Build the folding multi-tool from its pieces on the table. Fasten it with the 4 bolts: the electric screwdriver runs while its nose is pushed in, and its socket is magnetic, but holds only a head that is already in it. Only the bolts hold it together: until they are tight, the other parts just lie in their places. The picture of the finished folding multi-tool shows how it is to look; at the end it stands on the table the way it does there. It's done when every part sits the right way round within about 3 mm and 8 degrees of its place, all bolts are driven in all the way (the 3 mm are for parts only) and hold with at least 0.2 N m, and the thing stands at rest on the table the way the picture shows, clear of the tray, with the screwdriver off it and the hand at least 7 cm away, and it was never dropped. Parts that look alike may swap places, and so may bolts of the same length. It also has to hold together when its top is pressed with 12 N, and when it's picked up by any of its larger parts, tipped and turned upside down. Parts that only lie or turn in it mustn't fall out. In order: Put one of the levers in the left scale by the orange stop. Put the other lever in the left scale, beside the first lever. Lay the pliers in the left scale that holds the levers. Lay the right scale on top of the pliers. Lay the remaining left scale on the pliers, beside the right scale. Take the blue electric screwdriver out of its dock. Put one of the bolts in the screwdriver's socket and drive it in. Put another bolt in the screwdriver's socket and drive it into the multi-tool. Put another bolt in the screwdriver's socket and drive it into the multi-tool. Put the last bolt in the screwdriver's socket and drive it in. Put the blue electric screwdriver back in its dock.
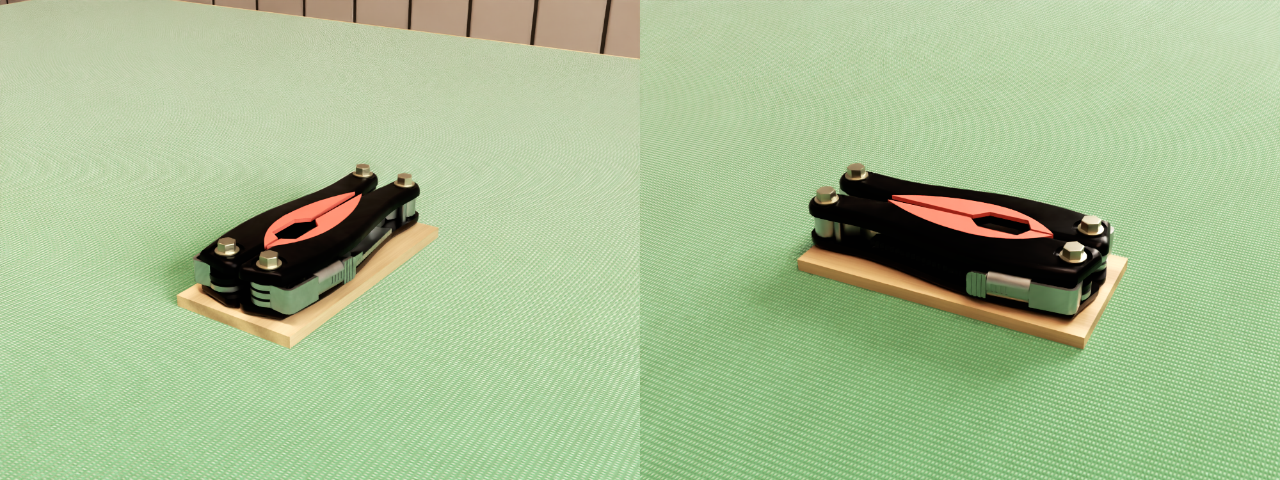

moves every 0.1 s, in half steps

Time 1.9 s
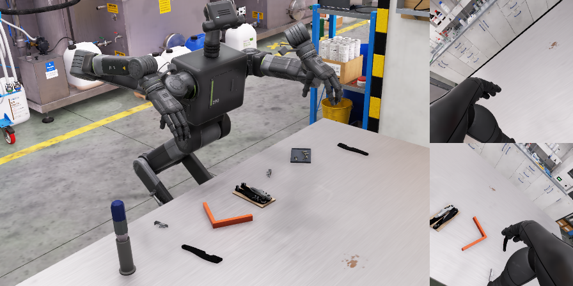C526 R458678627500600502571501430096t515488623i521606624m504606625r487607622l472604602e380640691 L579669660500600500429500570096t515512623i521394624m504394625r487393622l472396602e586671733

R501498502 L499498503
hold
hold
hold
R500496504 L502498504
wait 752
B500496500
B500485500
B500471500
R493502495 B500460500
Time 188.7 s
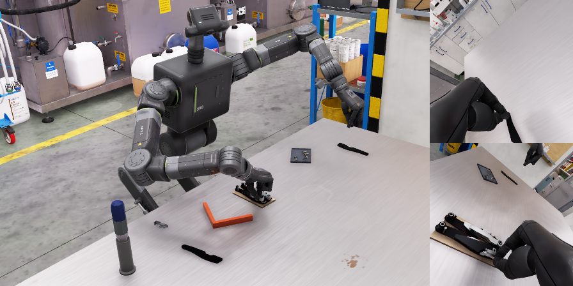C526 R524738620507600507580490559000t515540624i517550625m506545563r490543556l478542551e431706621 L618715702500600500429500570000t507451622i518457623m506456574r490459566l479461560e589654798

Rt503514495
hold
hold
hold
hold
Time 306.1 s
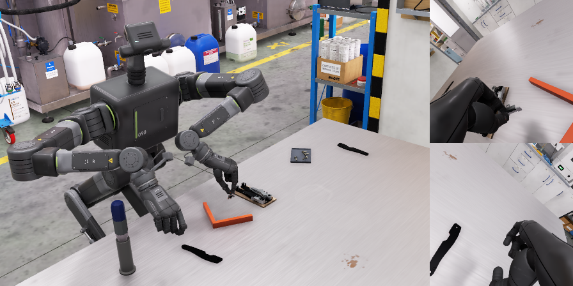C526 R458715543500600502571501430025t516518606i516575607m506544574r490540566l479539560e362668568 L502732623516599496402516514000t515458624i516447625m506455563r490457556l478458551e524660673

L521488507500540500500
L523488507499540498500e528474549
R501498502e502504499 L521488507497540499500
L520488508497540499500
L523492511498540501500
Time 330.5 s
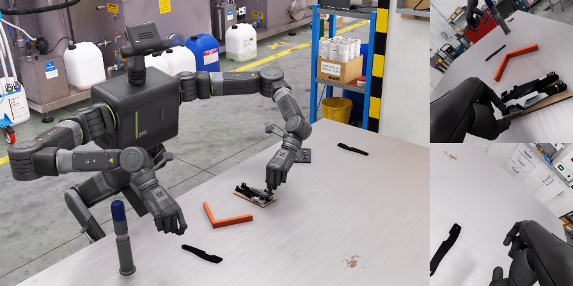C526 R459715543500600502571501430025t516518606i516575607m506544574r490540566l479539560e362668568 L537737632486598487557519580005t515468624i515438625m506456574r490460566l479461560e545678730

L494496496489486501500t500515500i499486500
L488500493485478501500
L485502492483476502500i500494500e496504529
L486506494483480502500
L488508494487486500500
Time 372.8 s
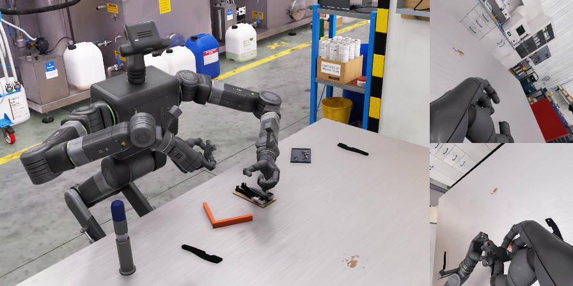C526 R489677583557530576547564439012t517527607i518565608m506545563r490543556l478542551e374670565 L519710599429501429430487570022t517478606i517428607m506456574r490460566l479461559e541702727

R575566546521512492500
R569572542522512491500e545532496
R561580539522512491500
R557588535521512492500
R551588533521510492500
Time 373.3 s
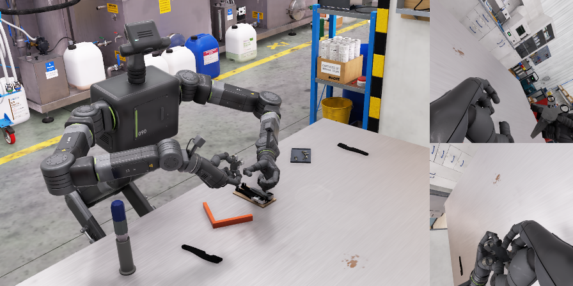C526 R507695593566511574546572448012t517527607i518565608m506545563r490543556l478542551e386679564 L520710599429501429430487570022t517478606i517428607m506456574r490460566l479461559e541702727

R548580530519510493500
R537562522513508496500e535532503
R524542513507506497500
R512522506504504498500
R504508503502502499500
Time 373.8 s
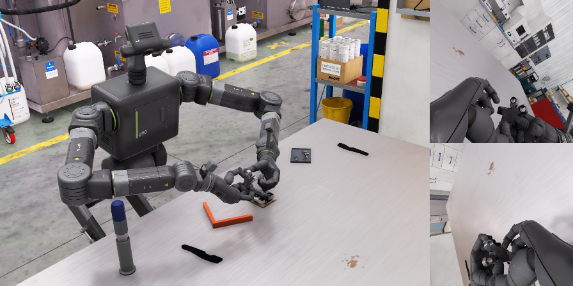C526 R516709598570500571547575454012t517527607i518565608m506545563r490543556l478542551e393687565 L520711599429501429430487570022t517478606i517428607m506456574r490460566l479461559e541701727

hold
hold
hold
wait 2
Rt501503498
hold
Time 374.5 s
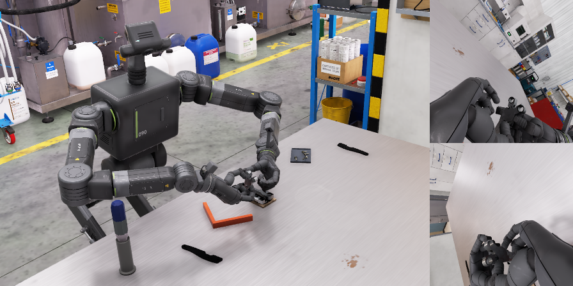C526 R516710598570500571546576454012t517527606i518565608m506545563r490543556l478542551e393687565 L520710599429501429430487570022t517478606i517428607m506456574r490460566l479461559e541701727

hold
Rt499503499
hold
hold
hold
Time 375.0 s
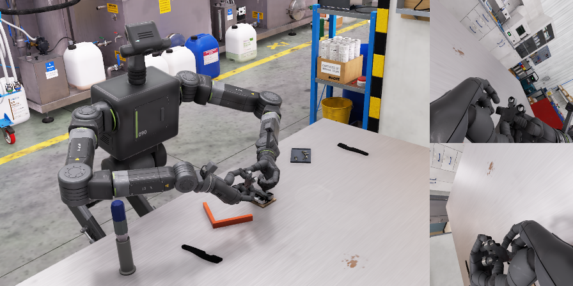C526 R516710598570500571546576454012t517528607i518565608m506545563r490543556l478542551e393687565 L520710599429501429430487570022t517478606i517428607m506456574r490460566l479461559e541701727

hold
Rt500503498
hold
Ri501493497
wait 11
L495496498
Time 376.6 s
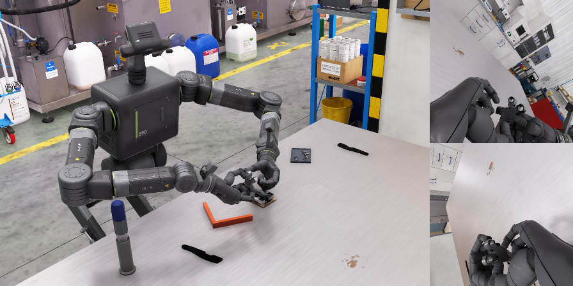C526 R516710598570500571546576454012t518528606i518565608m506545563r490543556l478542551e393687565 L520710599429501429430487570022t517478606i517428607m506456574r490460566l479461559e541701727

L493496495499500498500
L489496490
L486498489501500497500
L483496484
L483496484
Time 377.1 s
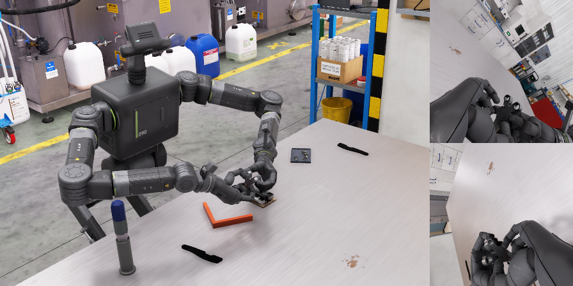C526 R516710598570500571546576454012t518528606i518565608m506545563r490543556l478542551e393687565 L517710595429502429430487570022t517478606i517428607m506456574r490460566l479461559e542699724

L485498487
L489498492
hold
L496498497
Lt500498500i500501500
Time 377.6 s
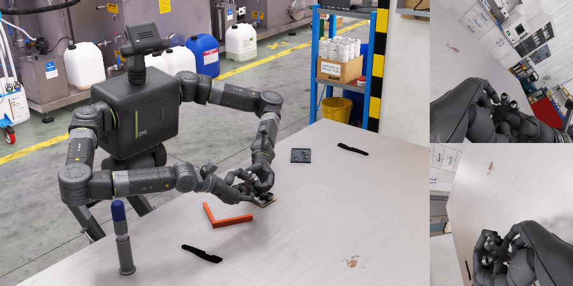C526 R516710598570500571546576454012t518528606i518565608m506545563r490543556l478542551e393687565 L515710593429502429430487570022t517478606i517428607m506456574r490460566l479461559e542699721

Lt500495500i500505500
Rt499503499
Li500505500
Lt500501500i500505500
Lt500503500i501505500
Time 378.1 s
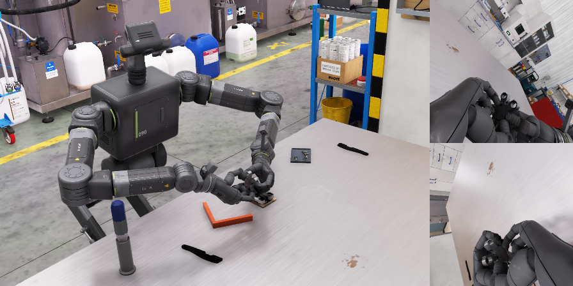C526 R516710598570500571546576454012t517528607i518565608m506545563r490543556l478542551e393687565 L515710593429502429430487570015t517475607i517434608m507456574r490460566l479461559e542699721

Li500505500
Ri501492496 Lt500499499i500501499
Lt501495499i501502498m500500498r500500498l500500498
Rt500503498 Lt501493498i501504497m500500497r500500497l501500497
Ri501493497
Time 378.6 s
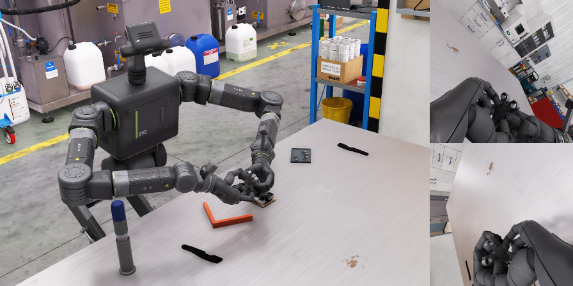C526 R516710598570500571547576454012t517528607i518565608m506545563r490543556l478542551e393687565 L515710593429502429430487570014t517474606i518435607m507456572r490460564l479461557e542699721

Lt501494498i501506498m500500497r500500497l501499497
Lm500500497r500500497
Lt500495498i501507498m500500497l500500498
Lm500500497r500500497l500500498
Lm500500497l500500498
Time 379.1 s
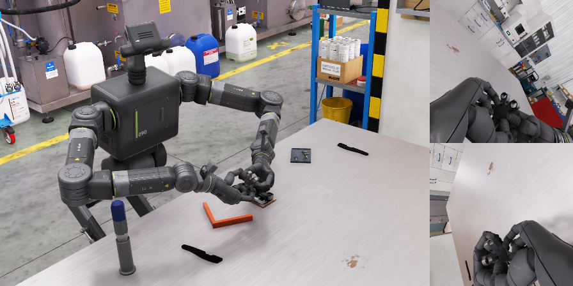C526 R516710597570500571547576454012t518528606i518565608m506545563r490543556l478542551e393687565 L515710593429502429430487570013t517474607i518435608m507456568r490460560l479460554e542699721

Lm500500497r500499497l500499498
Lm500500497l500499498
Lm500500497
Lm500499498r499499499l500499499
L498496501t500495497m500499498l500499499
hold
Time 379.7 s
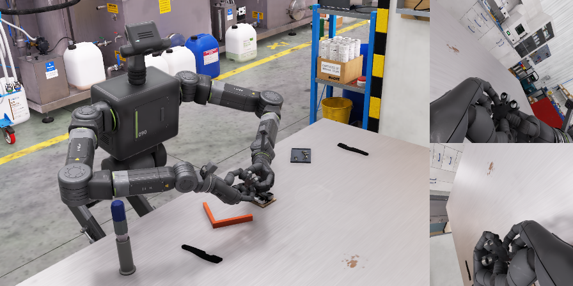C526 R516710598570500571547576454012t518528606i518565608m506545563r490543556l478542551e393687565 L515710593429502429430487570013t517474607i518435608m507455563r490458557l478458551e542699721

Lr500499499
hold
Lr500498499
hold
hold
hold
Li501506498
Rt499503499
hold
hold
hold
hold
hold
hold
hold
Lt500495497
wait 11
Rt499502499i500496498
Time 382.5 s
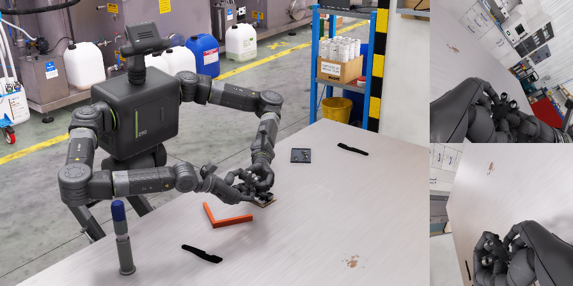C526 R516710597570500571547576454012t517528607i518565608m506545563r490543556l478542551e393687565 L515710593429502429430487570013t517473607i518435608m507455562r490457556l478458551e542698721

Rt500501500i500499500
Rt500499500i500501500
Rt500498500i500502500 Lt500495497
Rt500497501i500502500
Rt500496501i500502500
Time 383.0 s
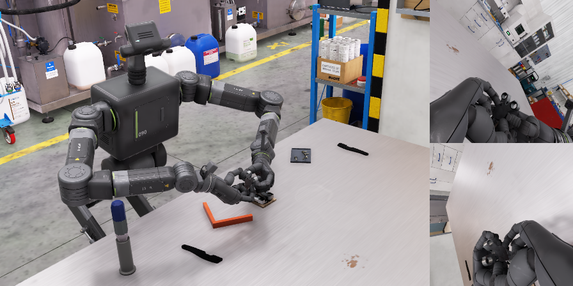C526 R516710598570500571546576454016t518525607i518568608m506545563r490543556l478542551e393687565 L515710593429502429430487570013t516473607i518435608m507455562r490457556l478458551e542699721

Rt499494500i499506499m500499504r500499502l500499501
Rt499496499i499505499m500499506r500498506l501498505
Rt499498499i499503500r500499504l500499504
Rm500500506r501497504l500499503
Rm500500506r501498504l500500502
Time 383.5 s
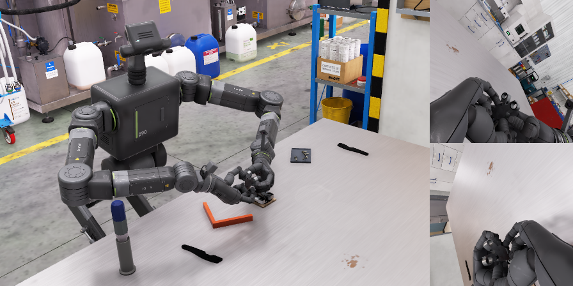C526 R516710598570500571546576454022t516521606i517573608m506544570r490540561l478540555e393687565 L515710593429502429430487570013t516473607i518435608m507455562r490457556l478458551e542698721

hold
R496498502r500500502
R494498496r499501503l501499503
R487498491
R478496482l500500502
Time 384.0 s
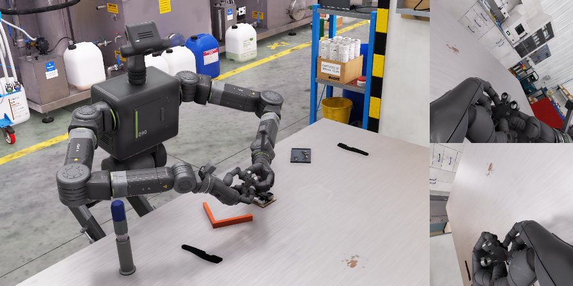C526 R515710596570500571546576454022t516521606i517572608m506544574r490540566l479539559e392687565 L515710593429502429430487570013t516473607i518435608m507455562r490457556l478458551e542698721

R466496476498498501500l500500501
R457498474493496503500
R448498479485494505500 L497498504499500498500
R442498486479490508500 L496498506497504495500
R438496492473488509500e455472499 L493498512497508490500
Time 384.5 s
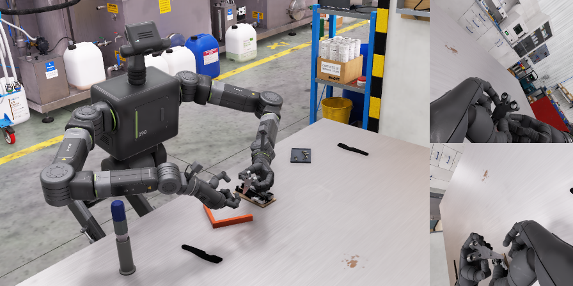C526 R502710591566511574546572448022t516521606i517572608m506544574r490540566l479539559e382686565 L514710594428503431431490571013t516473607i518435608m507455562r490457556l478458551e542699721

R438494496468486511500 L489498519498514486500
R438494496464484513500 L486496527494520478500
R437498493465484515500 L486498531492524475500
R437498488467484514500 L487498533493526472500
R437496484464484513500 L483496535492528470500
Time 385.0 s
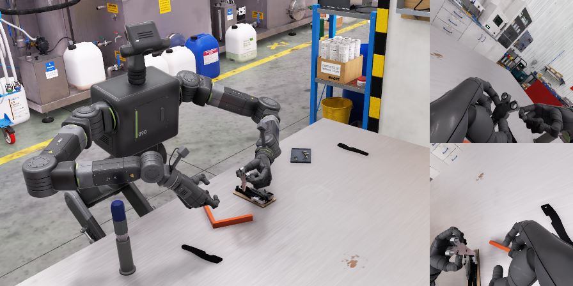C526 R486711588554540574546559434022t516521606i517572608m506544574r490540566l479539559e371679565 L511711601418516445445506583013t516473606i518435608m507455562r490457556l478458551e539707726

R439496480464484513500 L481496534491528471500
R442498477464484513500 L482498535491528471500
R444498471467484514500 L484498536492526470500
R448498465467482514500 L484498536492526470500
R451498462464484513500 L483498535492528470500
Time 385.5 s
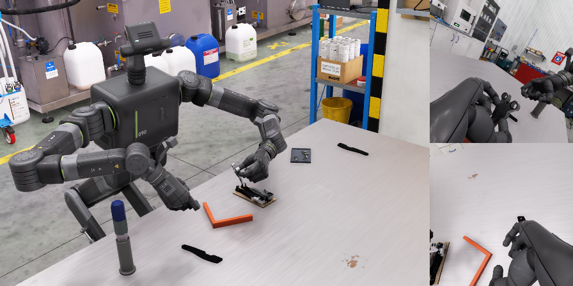C526 R471712580538567564551543425022t516521606i517572608m506544574r490540566l479539559e362676567 L506711610414535463469523592013t516473607i518435608m507455562r490457556l478458551e538710728

R456500459464484513500 L482500533491528471500
R460500457464484513500e485484505 L485500534491528471500
R466500452465484515500 L488502535492528470500
R470500448465484515500 L492504535492528470500
R473500449466484512500 L491504533492528470500
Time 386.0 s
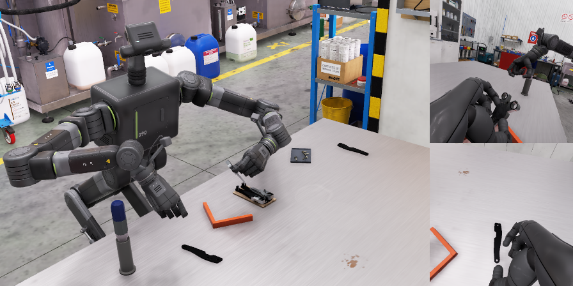C526 R461713567521587544557525422022t516521606i517572608m506544574r490540566l479539559e358673568 L503714619419555480500534594013t516473607i518435608m507455562r490457556l478458551e539709728

R475500448466484512500 L488508535492528470500
R480502445464484513500 L489508537492528470500
R487502442464486513500 L491510537492526470500
R493500439464486513500 L495512536492526470500e504482498
R497498444466486512500 L497514535492528470500
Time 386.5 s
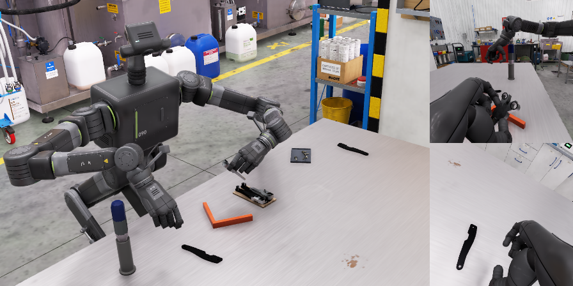C526 R457715551507598517566509425022t516521606i517572608m506544574r490540566l479539559e359672568 L501717628433574494531536588013t516473607i518435608m507455562r490457556l478458551e540706728

R499500452469486510500 L497516535492528470500
R500504462476490509500 L498518532493528472500
R503500474483492506500 L502516532492528470500
R504498485488496503500 L506516531492528470500
L508520530492528470500
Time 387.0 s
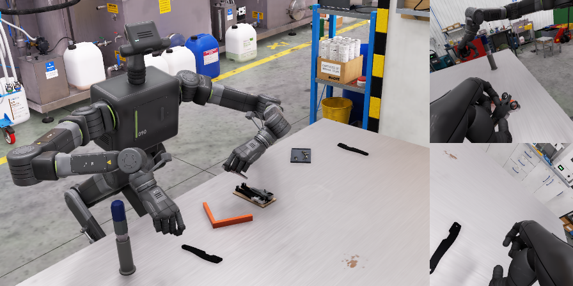C526 R457715542500600501571501430022t516521606i517572608m506544574r490540566l479539559e361671568 L502723637453588502560529575013t516473607i518435608m507455562r490457556l478458551e540703728

L510522526492528470500
L513524523493526472500
L515524517492526470500
L518522514492528470500
L522520509492528470500e506484484
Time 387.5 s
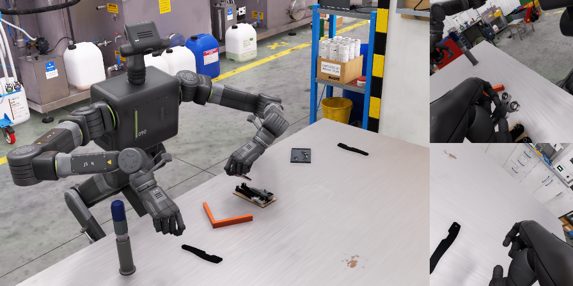C526 R457715543500600501571500430022t516521606i517572608m506544574r490540566l479539559e361671568 L507730641478598504581516556013t516473607i518435608m507455562r490457556l478458551e541701726

L524520504492526470500
L523522502491524473500
L520528499493522477500
L517530498495518480500
L513530498498514486500t501496498
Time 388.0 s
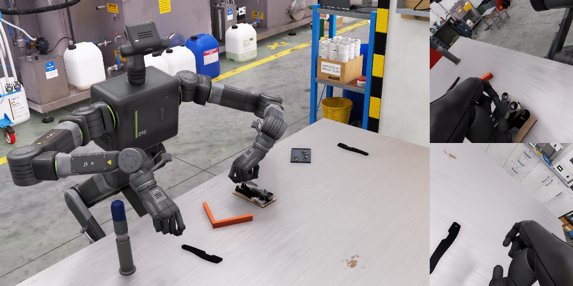C526 R457715543500600501571500430022t516521606i517572608m506544574r490540566l479539559e361672568 L513738641500600501592500539013t516473607i518435608m507455562r490457556l478458551e542700723

L506524499498508492500
L501516502i501507497
L499508503499500498500
hold
L499500503
hold
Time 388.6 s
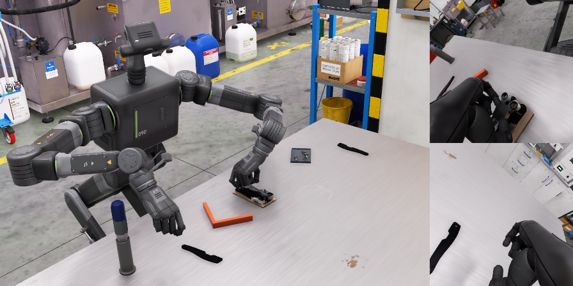C526 R457715543500600501571500430022t516521606i517572608m506544574r490540566l479539559e361672568 L514741641502600501593498537013t517473607i517435608m507455562r490457556l478458551e541701722

L499498503
hold
hold
hold
hold
hold
hold
Lt500496497
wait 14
Lt499496497
hold
hold
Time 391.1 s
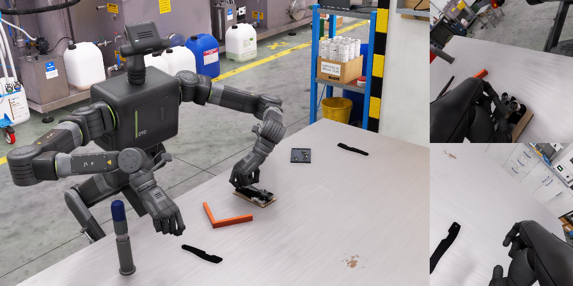C526 R457715543500600501571500430022t516521606i517572608m506544574r490540566l479539559e361672568 L514741641502600501593498537013t516473607i517435608m507455562r490457556l478458551e541701722

hold
hold
L502500504499498503500
L502502504499494503500
L502502504502492504500
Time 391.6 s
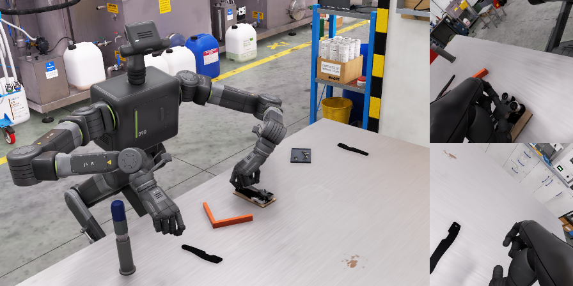C526 R457715543500600501571500430022t516521606i517572608m506544574r490540566l479539559e361672568 L514742641501600501592499539013t516473607i517435608m507455562r490457556l478458551e541702723

L499500503
L499498503501498502500
L499498503
L501498502
L501500502
hold
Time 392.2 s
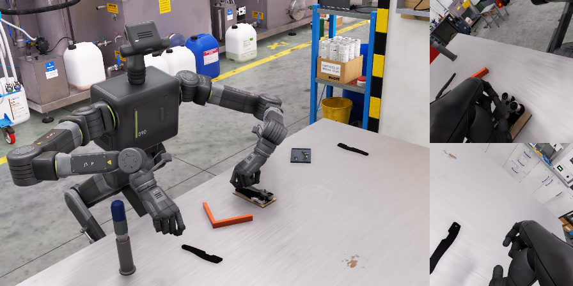C526 R457715543500600501571500430022t516521606i517572608m506544574r490540566l479539559e361672568 L514742641500600502591500540013t516473607i517435608m507455562r490457556l478458551e541702723

L499498503
L497498504
L497500504t501496498
hold
hold
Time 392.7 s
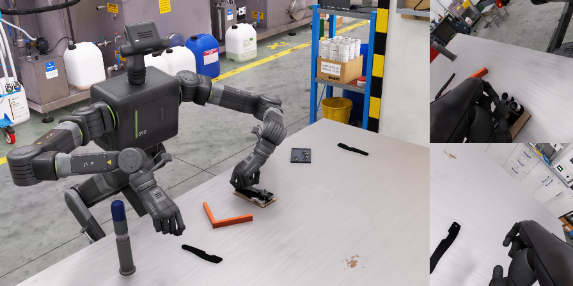C526 R457715543500600501571500430022t516521606i517572608m506544574r490540566l479539559e361672568 L514743641500600502591500540013t516473607i517435608m507455562r490457556l478458551e541702724

L500498500
Lt500496497
L500498500
hold
L501500502
